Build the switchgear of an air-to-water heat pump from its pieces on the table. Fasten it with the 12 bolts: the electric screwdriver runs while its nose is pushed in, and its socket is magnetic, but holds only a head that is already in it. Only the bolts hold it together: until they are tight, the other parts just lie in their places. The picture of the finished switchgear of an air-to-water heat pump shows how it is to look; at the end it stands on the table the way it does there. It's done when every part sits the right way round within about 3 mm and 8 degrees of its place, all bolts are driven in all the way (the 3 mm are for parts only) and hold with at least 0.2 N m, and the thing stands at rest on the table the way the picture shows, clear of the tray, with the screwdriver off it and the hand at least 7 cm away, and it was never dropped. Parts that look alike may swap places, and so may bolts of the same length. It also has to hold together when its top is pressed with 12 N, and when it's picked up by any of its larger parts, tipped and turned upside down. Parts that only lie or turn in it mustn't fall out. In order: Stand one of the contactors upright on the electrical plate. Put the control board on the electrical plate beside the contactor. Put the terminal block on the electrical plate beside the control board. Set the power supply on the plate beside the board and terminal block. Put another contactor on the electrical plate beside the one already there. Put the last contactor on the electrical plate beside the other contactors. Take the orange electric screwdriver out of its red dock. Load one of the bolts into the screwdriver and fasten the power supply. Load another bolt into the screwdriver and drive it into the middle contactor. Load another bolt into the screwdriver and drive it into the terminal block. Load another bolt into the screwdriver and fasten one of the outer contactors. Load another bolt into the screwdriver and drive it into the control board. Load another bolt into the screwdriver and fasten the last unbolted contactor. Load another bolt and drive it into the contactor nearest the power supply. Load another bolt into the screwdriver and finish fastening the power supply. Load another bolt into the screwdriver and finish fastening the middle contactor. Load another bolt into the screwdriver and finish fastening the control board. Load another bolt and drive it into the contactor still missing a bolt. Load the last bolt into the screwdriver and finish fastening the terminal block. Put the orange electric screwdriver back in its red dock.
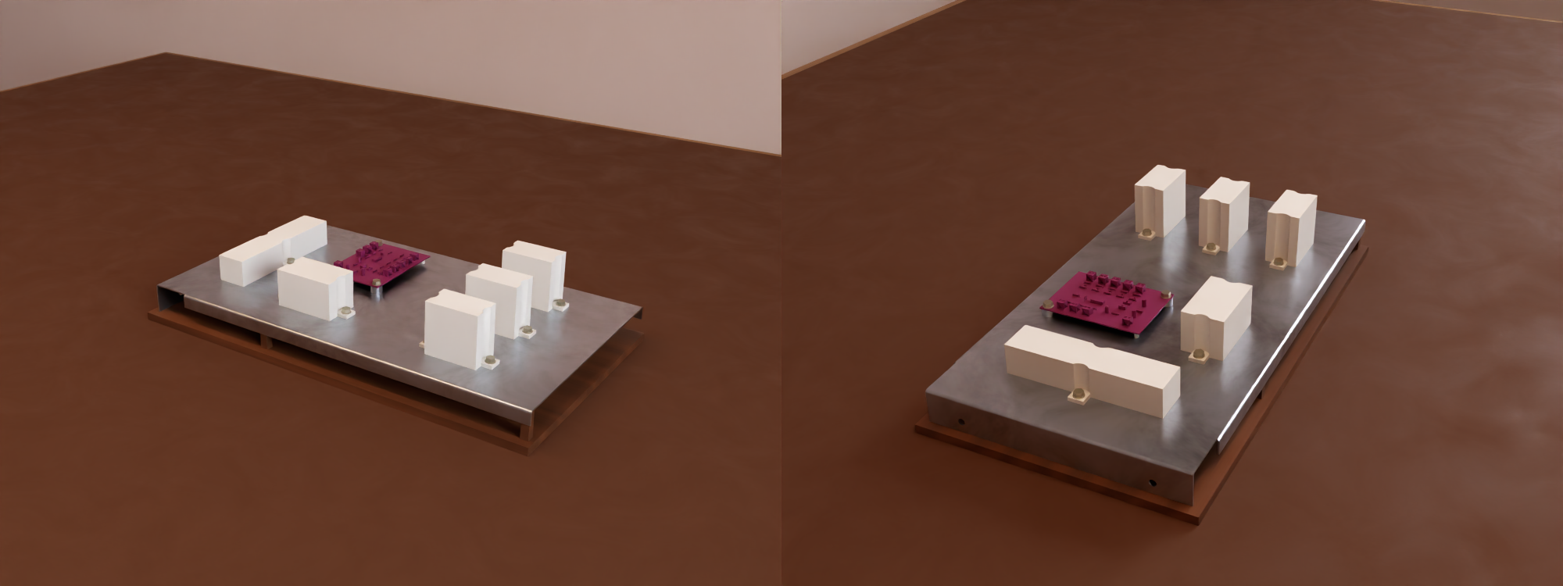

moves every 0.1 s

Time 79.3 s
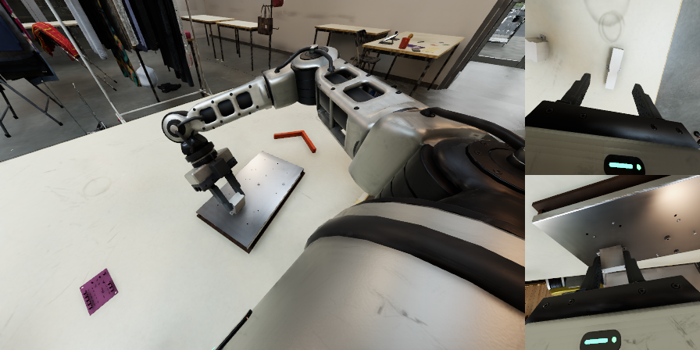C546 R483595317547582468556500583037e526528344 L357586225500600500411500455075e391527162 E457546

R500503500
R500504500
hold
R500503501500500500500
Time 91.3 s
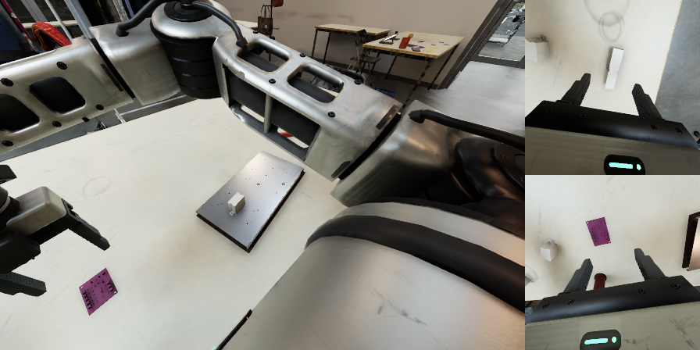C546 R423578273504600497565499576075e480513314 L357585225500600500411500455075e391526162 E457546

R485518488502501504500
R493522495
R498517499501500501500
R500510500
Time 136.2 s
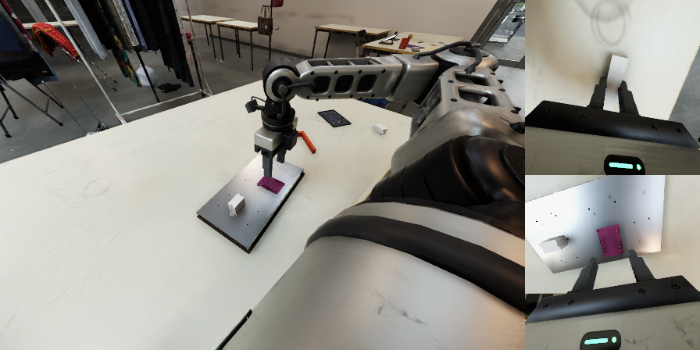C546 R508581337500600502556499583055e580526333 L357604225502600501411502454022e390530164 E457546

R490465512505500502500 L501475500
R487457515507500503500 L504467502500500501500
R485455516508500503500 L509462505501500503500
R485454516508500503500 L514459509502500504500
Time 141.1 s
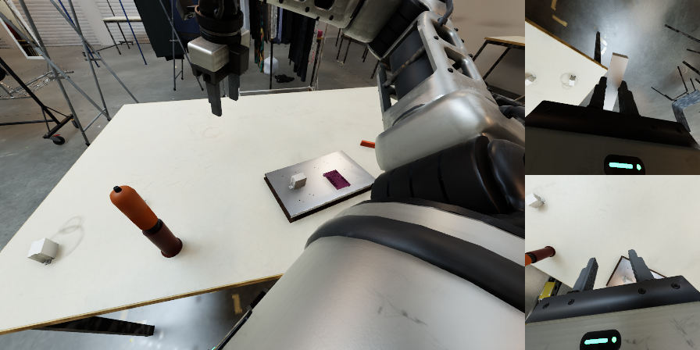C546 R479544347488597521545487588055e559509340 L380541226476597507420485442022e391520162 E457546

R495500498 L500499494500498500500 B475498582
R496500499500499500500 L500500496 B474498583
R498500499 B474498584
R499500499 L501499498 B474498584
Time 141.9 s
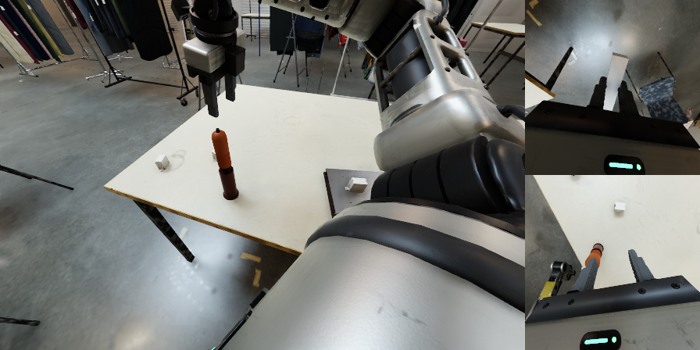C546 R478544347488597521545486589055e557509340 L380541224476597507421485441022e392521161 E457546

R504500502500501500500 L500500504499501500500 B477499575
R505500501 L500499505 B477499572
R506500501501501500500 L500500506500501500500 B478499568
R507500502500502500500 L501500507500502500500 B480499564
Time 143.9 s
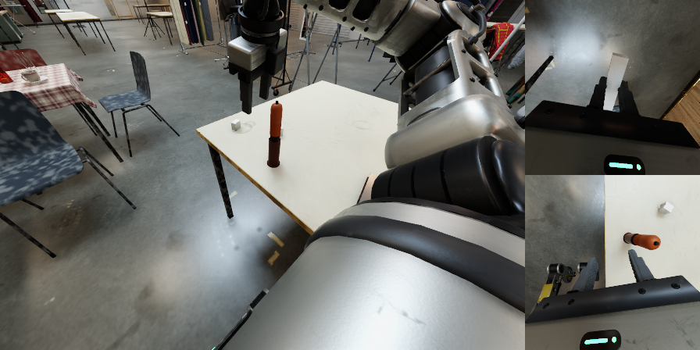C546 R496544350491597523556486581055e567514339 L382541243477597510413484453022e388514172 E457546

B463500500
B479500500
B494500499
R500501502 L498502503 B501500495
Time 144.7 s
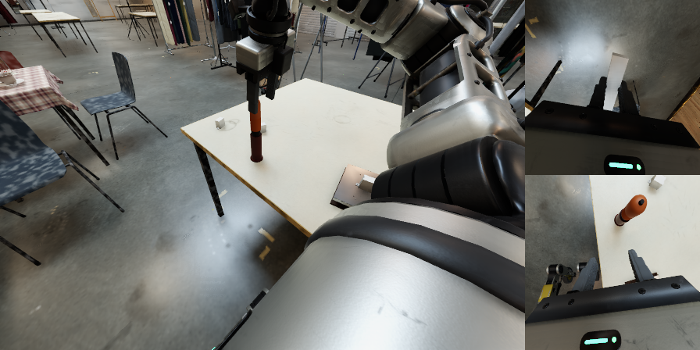C546 R501544350492597523559486579055e571516337 L382541247478597511412485456022e390513171 E457546

R513500501500503500500 L503500513500503500500 B499500462
R513499500500503500500 L503499512500503500500 B499500456
R512500500500503500500 L502500512500503500500 B500500450
R512500500500502500500 L503500511500503500500 B500500445
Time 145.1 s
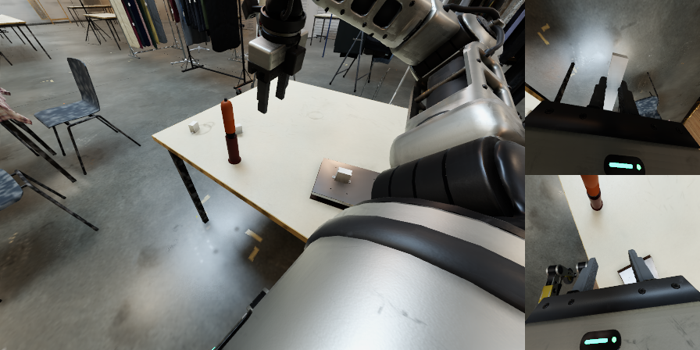C546 R506544350493597524563486576055e574518336 L384541252479597512410485460022e389511175 E457546

R511500501500502500500 L503500511500503500500 B500500440
R510500500500503500500 L503500510 B500500436
R510500500 L502500509500502501500 B500500431
R509500500499502500500 L502500508500502501500 B500500428
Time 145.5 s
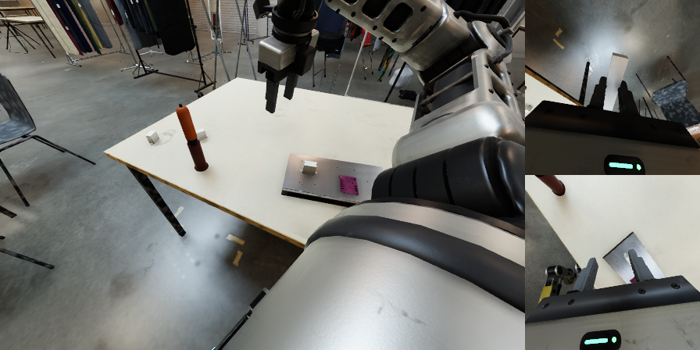C546 R510544350494597524565486574055e577520335 L385541256478597512408484463022e389510178 E457546

R508500499499502500500 L502499508501502500500 B500500425
R507500499500502500500 L502499507e501495504 B500500422
R506500500 L502500506500501500500 B500500419
R506500500500501500500 L502500505500502500500 B500500418
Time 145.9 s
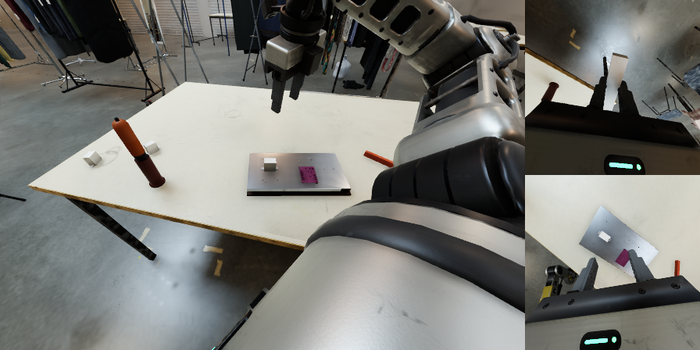C546 R513544350494597524567486573055e578521334 L385541259479597513408485465022e389509180 E457546

R504500500 L501500504 B500500417
R503500500 L501500503 B500500416
R502500500500501499500 B500500416
B500500417
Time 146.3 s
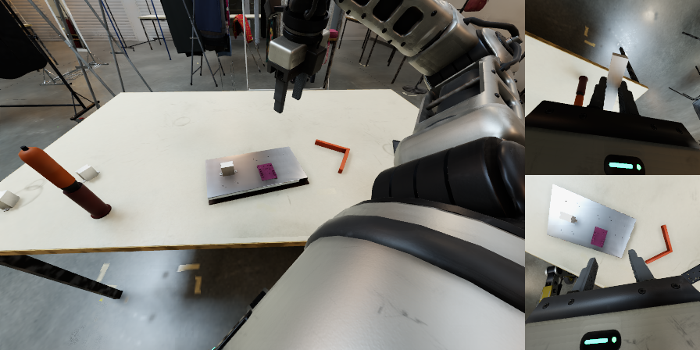C546 R514544350495597524568486572055e579522333 L386541260479597513407485466022e389508181 E457546

R500500500500500500500 B500500418
R499500500 L500499499 B500500419
R498500500 L500499498 B500500421
R496500500500499500500 L499500496 B500500424
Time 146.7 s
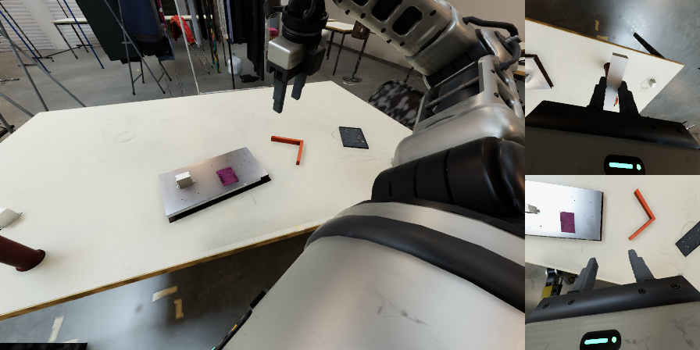C546 R514544350494597524568486572055e579521333 L386541260479597513407485466022e389508181 E457546

R495500500 L498500495500499500500 B500500427
R494500500500499500500 L498500495500498500500 B500500431
R494500500500498500500 L498500494 B500500435
R493500500 L498500492500498500500 B500500439
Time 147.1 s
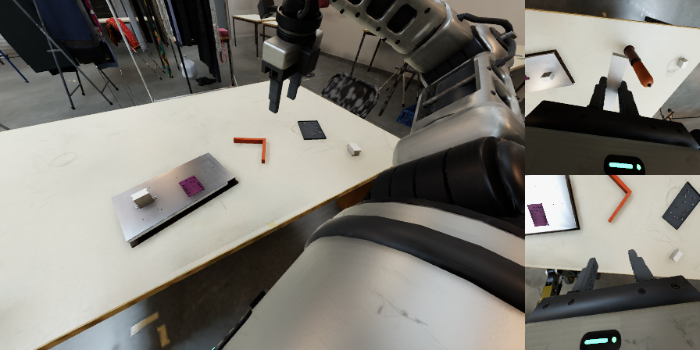C546 R511544350494597523566486574055e578521334 L385541257479597513408485464022e389509180 E457546

R492499500500498500500 L498500491500498500500 B500500444
R491500500500498500500 L498500491500498500500 B500500449
R490500500500498500500 L498500490500498500500 B500500455
R489500500500498500500 L498500490500498500500 B500500461
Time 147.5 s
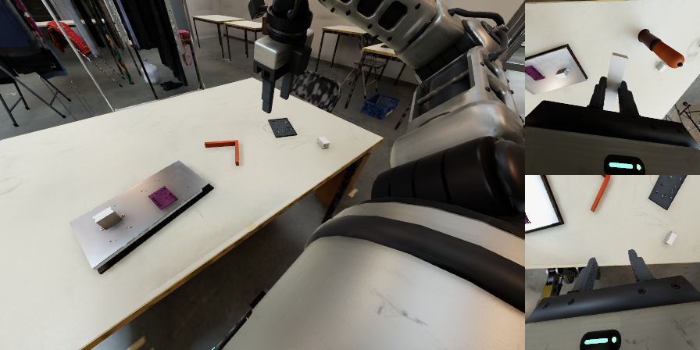C546 R507544350493597523564487576055e576519334 L384541253479597512409485461022e389510177 E457546

R488500500500497500500e492492503 L497500489500497500500 B500500467
R488500500500497500500 L497500488500497500500 B500500473
R488499499501497500500 L497500488500497500500 B500500480
R487500499500497500500 L497499487500497500500 B500500487
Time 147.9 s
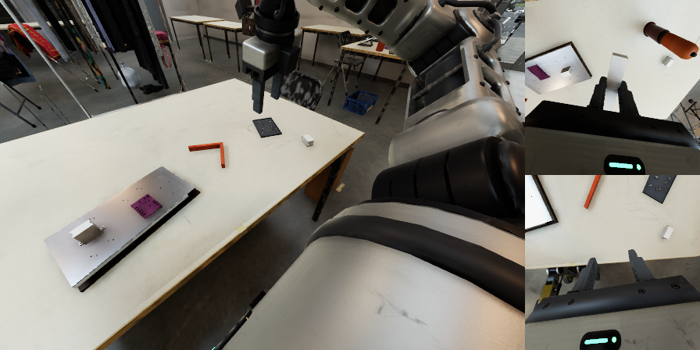C546 R502544350492597523560486579055e574516335 L383541248478597511411485457022e389512174 E457546

R486500500500497500500 L498499487500497500500 B500500493
R487500499500497500500 L498500488500497500500
R490500499500498500500 L498500490
R493500500500498500500 L499500492500499500500
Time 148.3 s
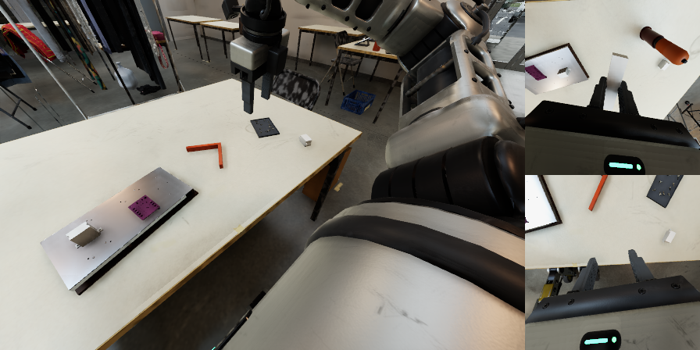C546 R497544350491597523557486581055e570514337 L382541243478597511413485454022e390513171 E457546

R496500500 L500500495500499500500
hold
hold
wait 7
B502500500
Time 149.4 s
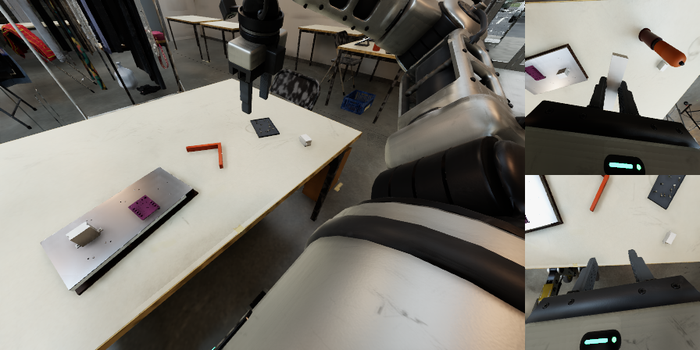C546 R496544350491597523556486581055e569514337 L382541242478597510413485453022e390514170 E457546

B512500500
B526500500
B541500500
B551500499
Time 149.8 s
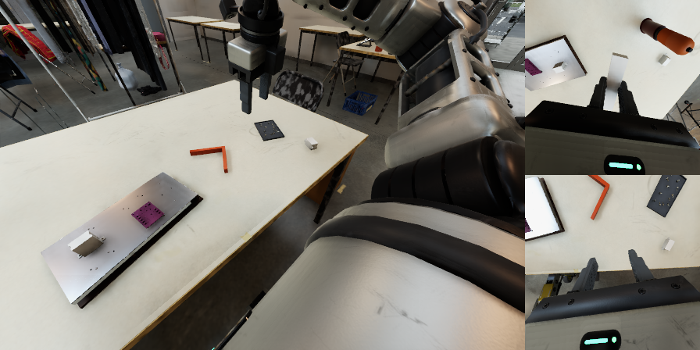C546 R496544350491597523556486581055e569514337 L382541242477597511413485453022e390514170 E457546

B556500499
L500500501 B557500500
L500500500 B553500500
B544500499
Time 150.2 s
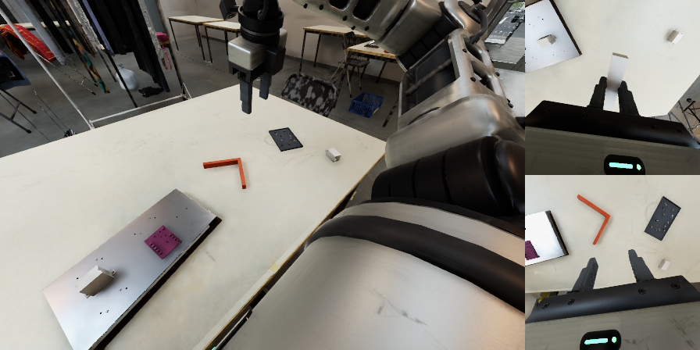C546 R496544350491597523557486581055e570514337 L382541243478597510413485453022e390514169 E457546

B532500499
B517500500
hold
hold
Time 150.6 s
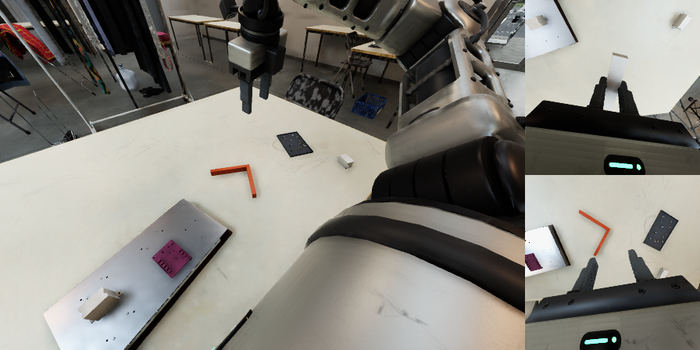C546 R496544350491597522557486581055e570514337 L382541242478597510413485453022e390514169 E457546

L501499499
hold
hold
hold
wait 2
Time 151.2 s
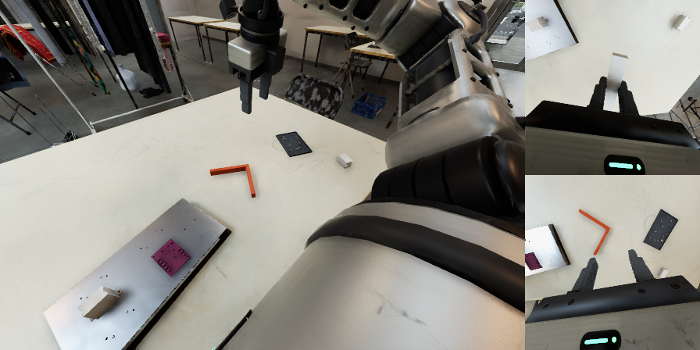C546 R496544350491597523557486581055e569514337 L382541242478597510413485453022e390514169 E457546

hold
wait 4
E507500
E528500
E559500
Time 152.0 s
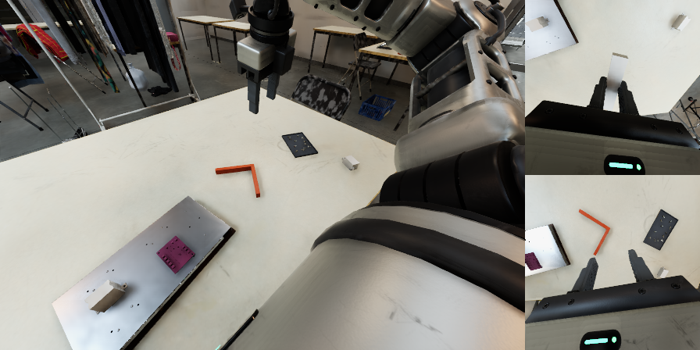C546 R504544350493597523561486578055e576514332 L383541250478597512410485459022e386514177 E460546

E592500
E617500
E628500
E624500
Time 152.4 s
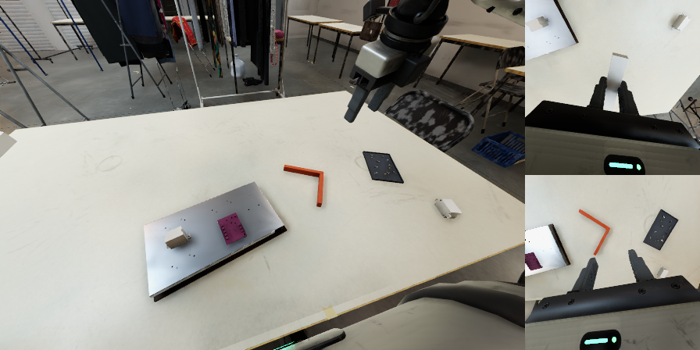C546 R559544334504597524591486539055e615514285 L405541303486597521401485506022e374514237 E488546

E603500
E570500
hold
hold
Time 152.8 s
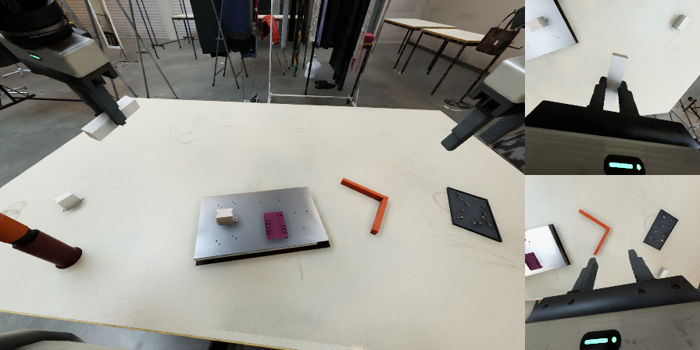C546 R587544312511597522598486510055e626514248 L431541328493597524408485535022e381514274 E506546

hold
hold
hold
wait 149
R500500500500500500520
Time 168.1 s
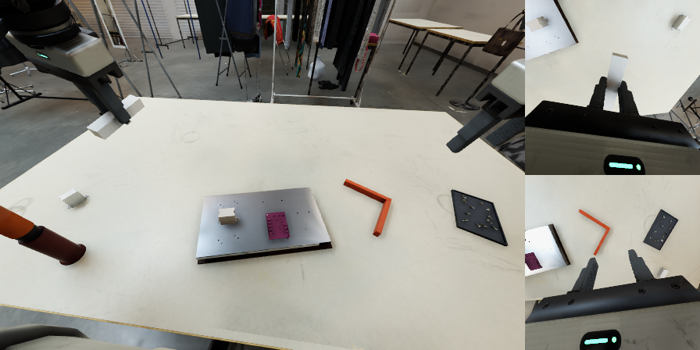C546 R588544311511597521599486510057e626514247 L432541329493597524408485536022e382514275 E506546

R504502497501503502500 L505502499500499500500
R511505493501507504500 L512505498499498499500
R521510487502514509500 L524510496498497499500
R528515481503520513500 L535516494498495498500
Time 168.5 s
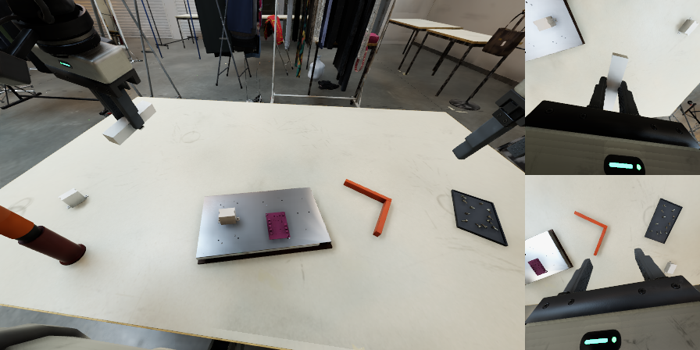C546 R595547307505597523600496494075e628518240 L440545327494597522406487533022e384513278 E506546

R533517477503524516500 L542520493498494498500
R536518476502526517500 L546521493497493498500
R537518476501527518500 L547522493497493497500e527492528
R537518475500527518500 L547522492497493497500
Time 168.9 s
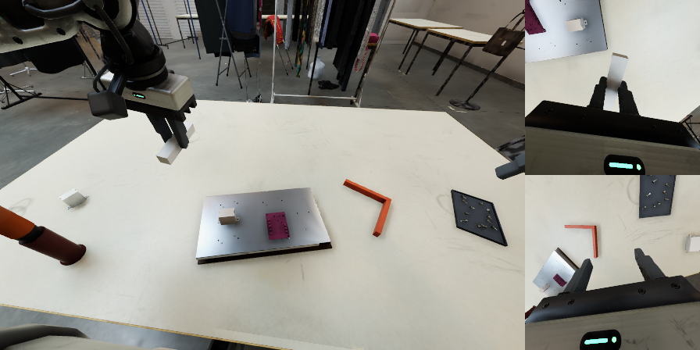C546 R610556296489596527587522456075e630531219 L460554324495598517403491523022e393511290 E506546

R537518474498527518500e493524462 L547522492497493498500
R537517473497527518500 L547522492497493498500e535498527
R538516473496526518500e491517473 L547521493497493498500
R537516473495525519500 L546520492497493497500
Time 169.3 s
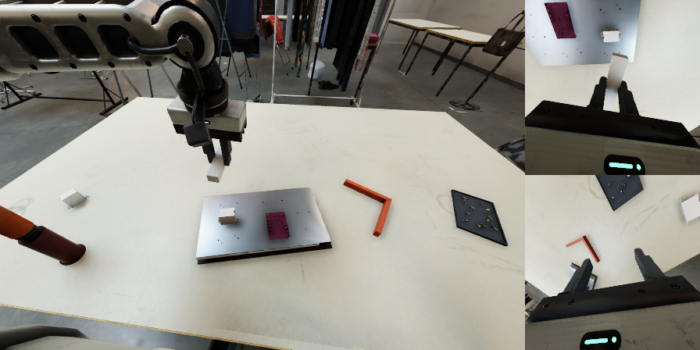C546 R627562285474592530554539425075e626538204 L480563321496599512401494513022e409509302 E506546

R537518474494525519500 L545521492497494498500
R537519474492525519500e495506490 L545521492497494498500e541503518
R538519474491524519500 L545522492497493498500
R539518475490523519500 L546521492497493498500
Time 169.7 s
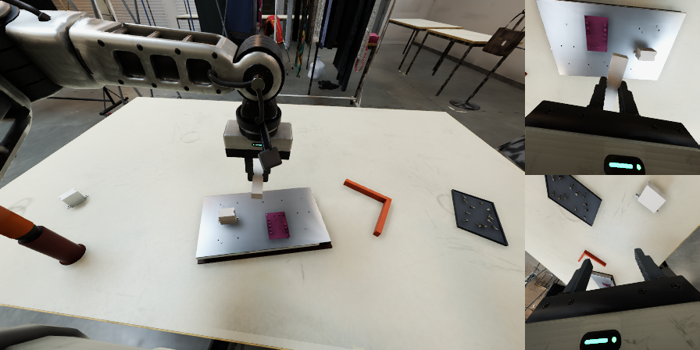C546 R643571273458585532510539408075e624542199 L500573317498600507400497503022e427511310 E506546

R539518474489523519500 L546521493497493498500
R537519474488523519500 L545520494497493498500
R533518477488520518500 L539518495498494499500
R528515482490516515500 L531516495498495499500
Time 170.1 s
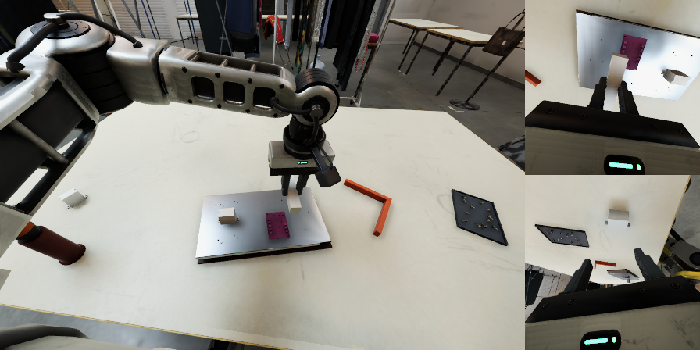C546 R659578262445577533471520406075e626538205 L519581314499600503400499493022e446517313 E506546

R524513485491513513500 L526515496498496499500
R517512488492510510500 L519514497
R510510492494507506500 L511513498500499499500
R504510494496505505500 L505511499500499499500
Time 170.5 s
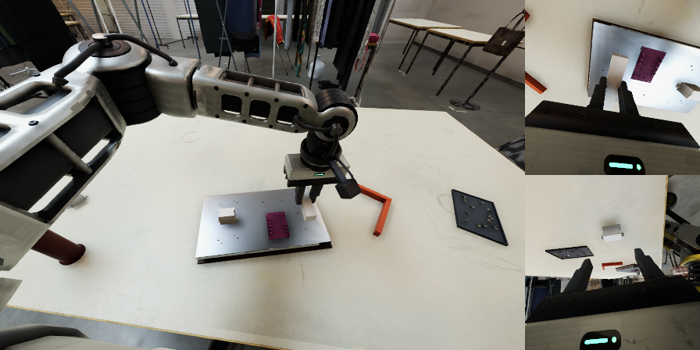C546 R665583258439572534456505410075e629534218 L526588313500600501401500490022e454521313 E506546

R503510494496505506500 L503511499
R505511497497504503500 L504512499
R500513503498502500500 L503514500
R494514505 L501514500
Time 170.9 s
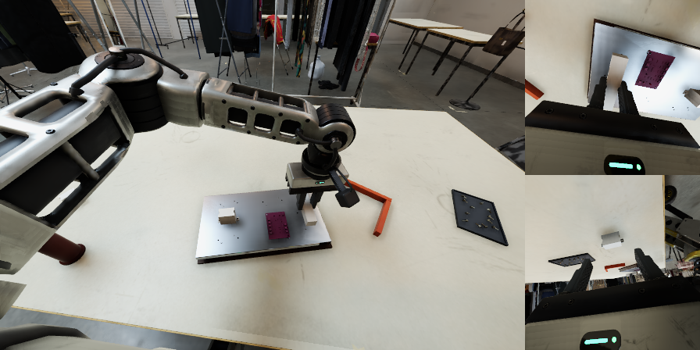C546 R665589257438571534452500412075e630533225 L527593313500600501401500490022e456524313 E506546

R495509503 L500510500
R498504501 L500504501
hold
L500500500500499500500
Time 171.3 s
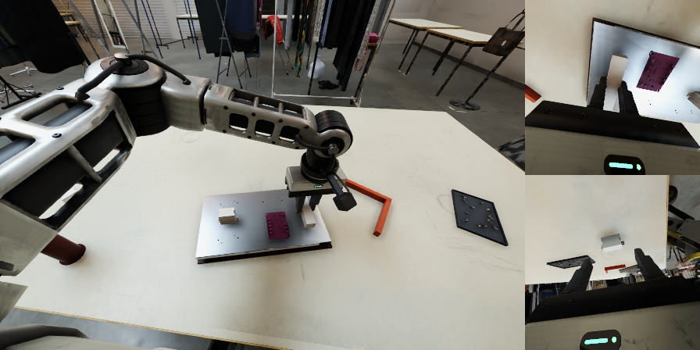C546 R664591258438571534452500412075e630533223 L527595313500600501401500489022e456525313 E506546

hold
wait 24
L500501500
L500502500
L501504501
